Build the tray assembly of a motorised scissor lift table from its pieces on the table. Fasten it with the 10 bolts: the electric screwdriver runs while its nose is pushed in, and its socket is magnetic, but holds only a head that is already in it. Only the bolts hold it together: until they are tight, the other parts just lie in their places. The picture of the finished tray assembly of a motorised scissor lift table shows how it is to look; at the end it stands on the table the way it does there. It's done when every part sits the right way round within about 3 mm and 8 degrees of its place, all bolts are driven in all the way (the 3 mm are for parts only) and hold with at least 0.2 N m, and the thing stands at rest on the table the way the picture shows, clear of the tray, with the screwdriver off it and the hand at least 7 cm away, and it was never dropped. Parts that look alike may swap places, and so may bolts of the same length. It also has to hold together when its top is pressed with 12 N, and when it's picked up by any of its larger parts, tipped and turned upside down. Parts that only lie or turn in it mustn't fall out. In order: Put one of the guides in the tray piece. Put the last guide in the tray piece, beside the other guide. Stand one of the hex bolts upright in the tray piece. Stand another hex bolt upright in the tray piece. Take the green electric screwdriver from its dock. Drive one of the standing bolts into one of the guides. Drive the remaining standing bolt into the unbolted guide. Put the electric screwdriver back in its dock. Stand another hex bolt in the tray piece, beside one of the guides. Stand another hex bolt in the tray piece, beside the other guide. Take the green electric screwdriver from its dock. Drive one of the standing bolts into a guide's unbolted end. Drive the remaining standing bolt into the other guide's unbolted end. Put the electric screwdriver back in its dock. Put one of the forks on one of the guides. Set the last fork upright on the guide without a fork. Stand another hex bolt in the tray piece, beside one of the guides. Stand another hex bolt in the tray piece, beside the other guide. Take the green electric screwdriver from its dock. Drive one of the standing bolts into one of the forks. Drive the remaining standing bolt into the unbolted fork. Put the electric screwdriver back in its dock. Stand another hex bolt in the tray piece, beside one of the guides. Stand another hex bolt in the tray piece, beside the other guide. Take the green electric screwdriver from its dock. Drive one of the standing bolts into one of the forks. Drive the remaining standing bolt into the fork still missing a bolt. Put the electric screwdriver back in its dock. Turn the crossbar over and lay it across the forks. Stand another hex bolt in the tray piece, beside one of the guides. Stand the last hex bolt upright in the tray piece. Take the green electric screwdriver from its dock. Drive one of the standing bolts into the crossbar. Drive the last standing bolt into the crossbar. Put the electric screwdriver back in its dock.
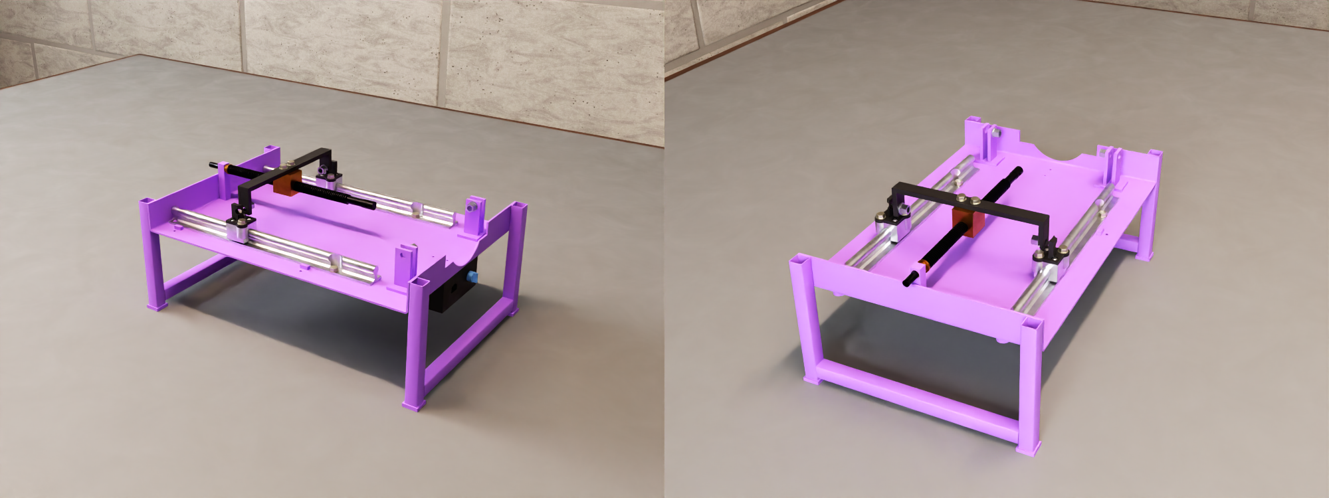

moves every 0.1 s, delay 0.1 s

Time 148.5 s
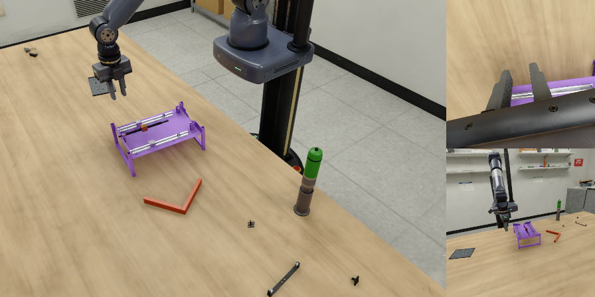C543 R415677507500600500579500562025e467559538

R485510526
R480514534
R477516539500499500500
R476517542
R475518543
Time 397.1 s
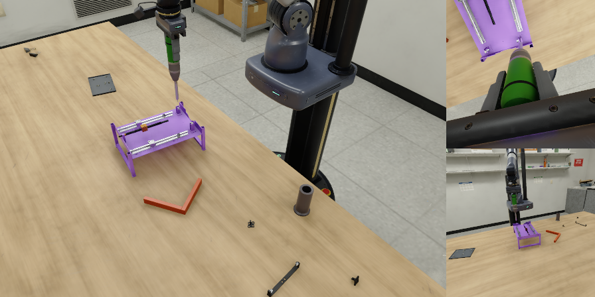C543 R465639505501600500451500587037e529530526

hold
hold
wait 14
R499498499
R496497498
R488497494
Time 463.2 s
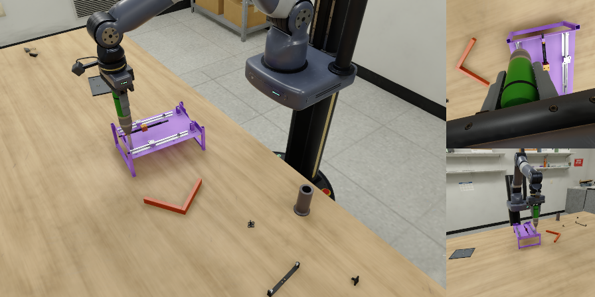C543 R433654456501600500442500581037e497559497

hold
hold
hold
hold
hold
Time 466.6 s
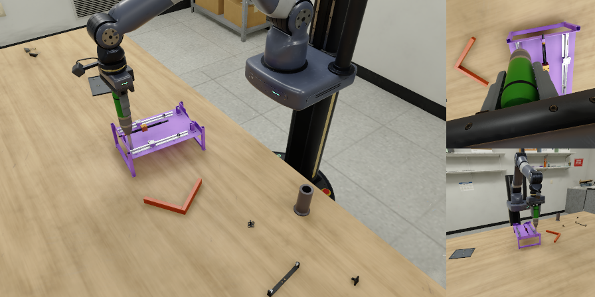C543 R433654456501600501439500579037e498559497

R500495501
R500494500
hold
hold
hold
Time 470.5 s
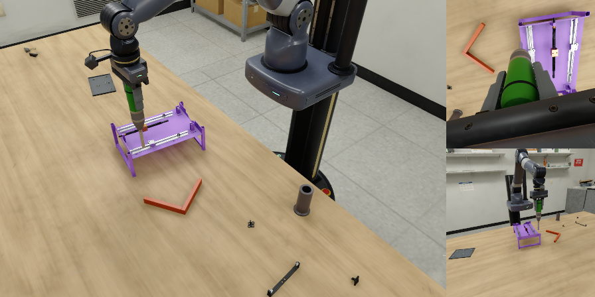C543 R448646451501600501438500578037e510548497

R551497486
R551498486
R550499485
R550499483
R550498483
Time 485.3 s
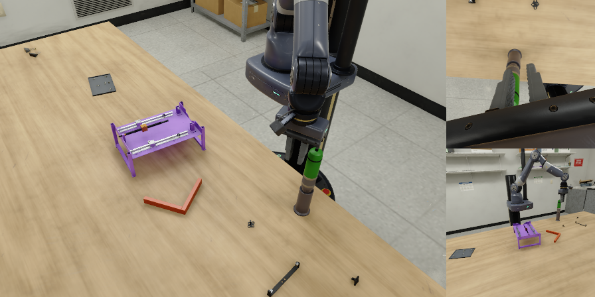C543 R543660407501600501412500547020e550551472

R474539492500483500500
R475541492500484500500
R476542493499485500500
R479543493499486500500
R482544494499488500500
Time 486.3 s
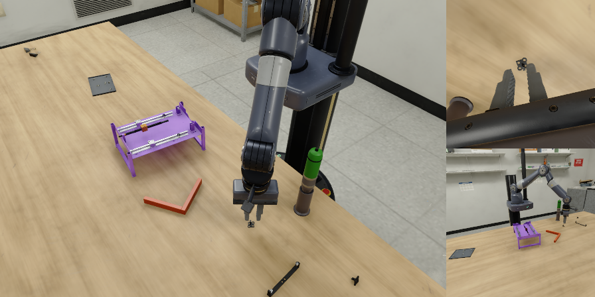C543 R522705399501600501400501500020e536583453

R500502501499499500500
R500499501
hold
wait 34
R500500501
R501502501500500500494
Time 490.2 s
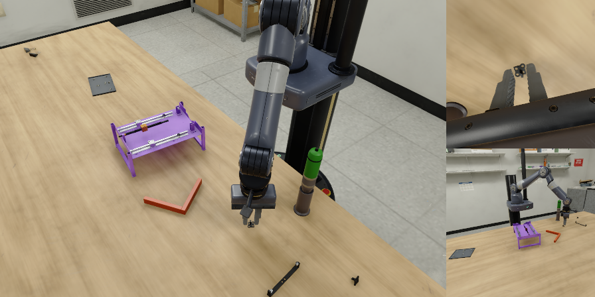C543 R522706399501600500400501499020e536584453

R501504502
R501506502
R500507502
R500507502
R500505501
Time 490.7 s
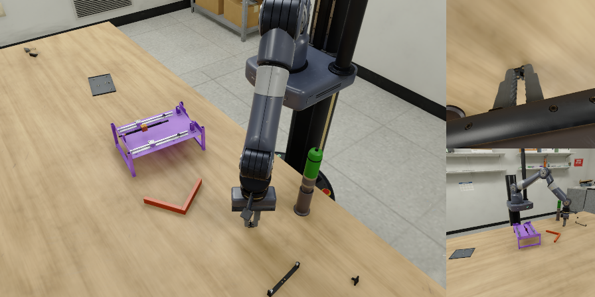C543 R522710399501600500400501499014e536586452

hold
R500501501
R500500501500500500486
hold
hold
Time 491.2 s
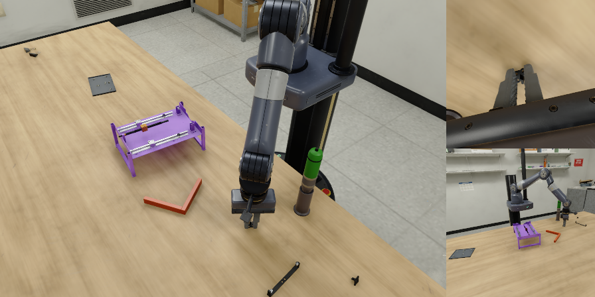C543 R522711399501600500400501499004e536587451

hold
hold
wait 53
R501498501
R501496501
R500492502
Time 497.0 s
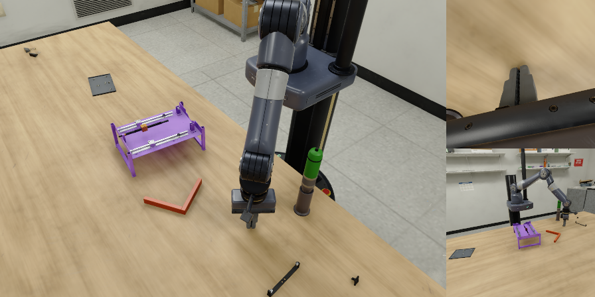C543 R522711399501600500400501499003e536587451

R498488503
R494483505500502500500
R489479510500504500500
R484476515500505500500
R480472520500507500500
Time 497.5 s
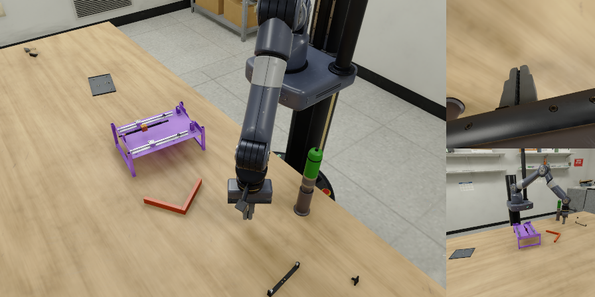C543 R518701403501600500400501504003e534578456

R477470524500508500500
R474469528500509500500
R472470529501509500500
R470471530501510500500
R469474532500510501500
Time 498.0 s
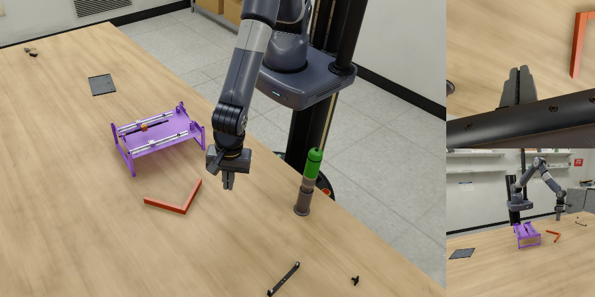C543 R503685417501600500402501521003e526562468

R467477533500511501500
R466482534500511500500
R465488535501511500500
R465491536501512500500
R465491535500512500500
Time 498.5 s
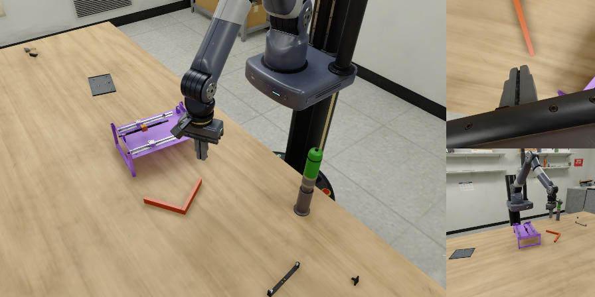C543 R485676436501600500409500541003e518554481

R465490535500512500500
R464490535500512500500
R464491535500512501500
R464492534500511501500
R464494534501511500500
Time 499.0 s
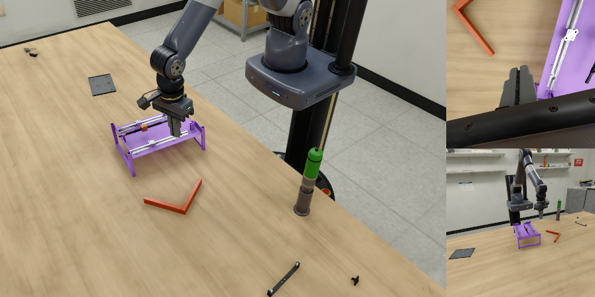C543 R465672455500600499421501561003e509551493

R464497535501512500500
R465503535500512500500
R465508535500512500500
R466513534500512501500
R467517533500511501500
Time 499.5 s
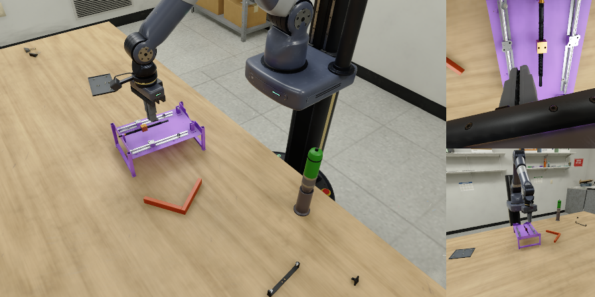C543 R445675474501600500437501577003e497556503

R469520532500510500500
R471522529500510500500
R478518523501508501500
R487511515501504501500
R494504507500502501500
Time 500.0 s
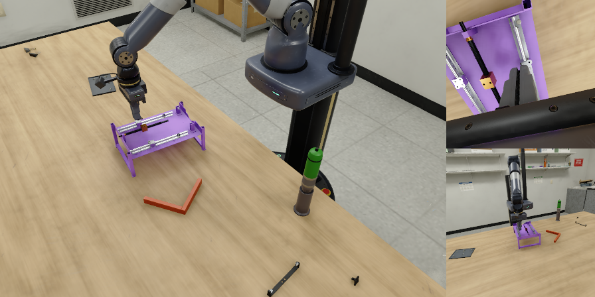C543 R432685488501600500449500586003e487565508

R498501502
hold
hold
hold
hold
R501499501
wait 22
R500500501
R500501501
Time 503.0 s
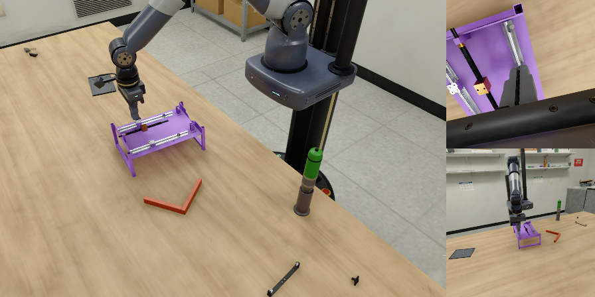C543 R431685488500600500450500587003e486566509

R501503501499500500500
R501504501
R501503502
R501502502
R501502501
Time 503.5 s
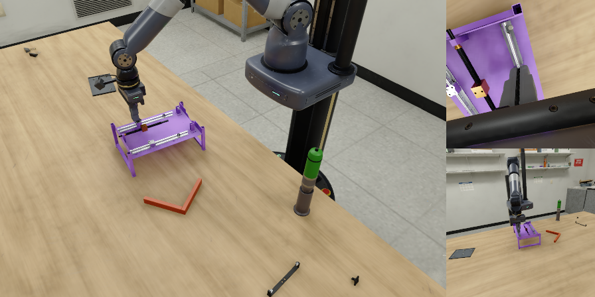C543 R431687489500600499450501587003e486567509

R501502500
R501502500
hold
R501501501
hold
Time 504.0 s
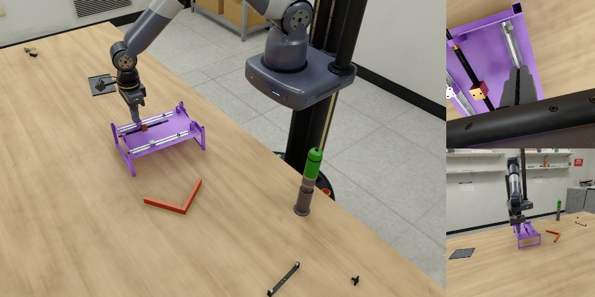C543 R431688488500600499450501587003e485567509

R501500501
hold
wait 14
R501499501500500499514
R501499501500500499511
hold
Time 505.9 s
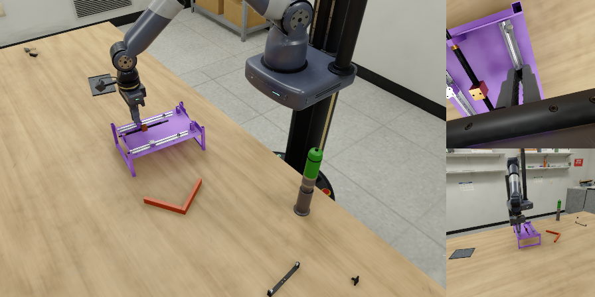C543 R431688489501600499450501587014e485568509

hold
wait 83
R501497500
R501492500
R501487501
R502485498499499501519
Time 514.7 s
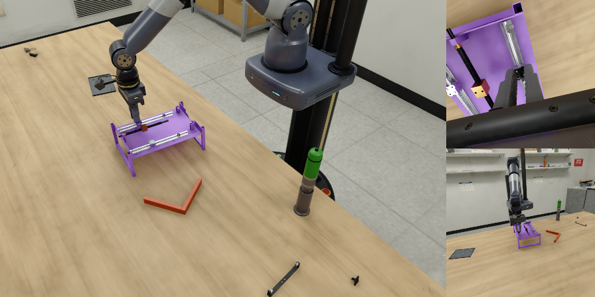C543 R431685488501600499450501587014e486566509

R504486491499497501500
R508488483499495501500
R514490473498492501500
R518491465497489502500
R522490460496487502500
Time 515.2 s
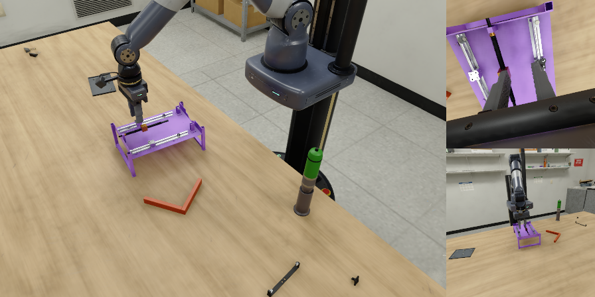C543 R436679477499600496439503579033e492561504

R526490458496486502500
R529492458496486502500
R530494459496486501500
R529495458496486501500
R530498458496486501500
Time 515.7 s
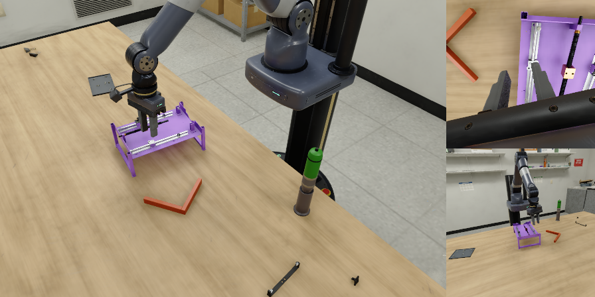C543 R451676453498599488420505560033e501557494

R532501459496486501500
R533502460496486501500
R534503461496486501500
R534503462496487502500
R533504462496487501500
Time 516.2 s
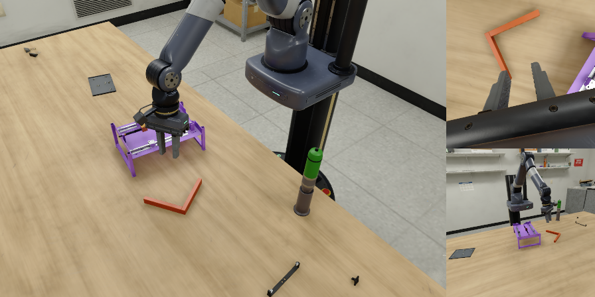C543 R469677430499598481407506537033e510558484

R533505463496486501500
R534506464496486501500
R536506466496487501500
R538507467496488501500
R540507468496487501500
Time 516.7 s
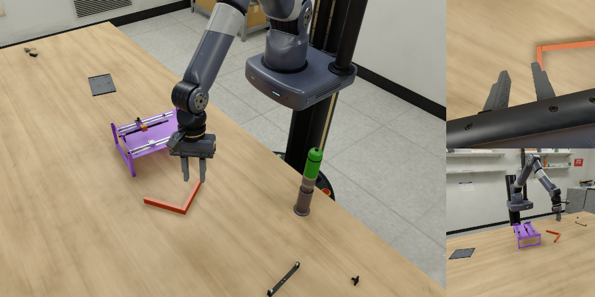C543 R488681409502597475401505512033e518562473

R541506470496487501500
R542504473496488501500
R545504474496488501500
R546504475496487501500
R548504477496487501500
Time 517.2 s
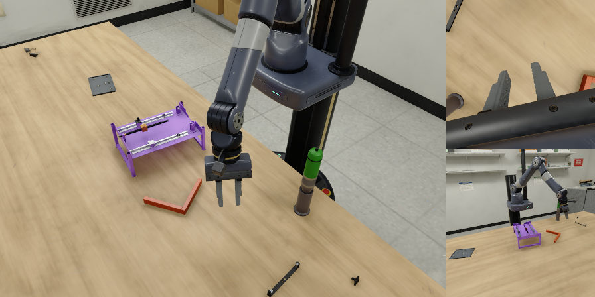C543 R512685393507595470401503487033e529566464

R548504478496488501500
R547506479496488501500
R545507478496488501500
R544508477495488501500
R544510479495489500500
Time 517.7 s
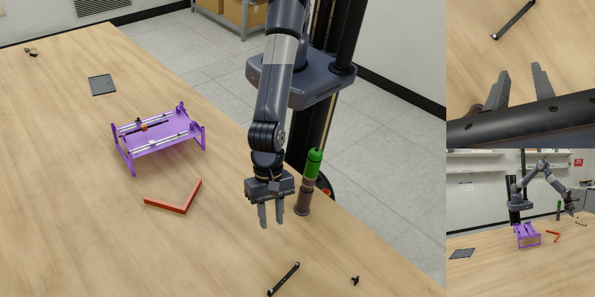C543 R538689380512593465407499464033e542572457

R545511479495489500500
R545512478495489501500
R544514479495490501500
R544515479494490501500
R543516480494490501500
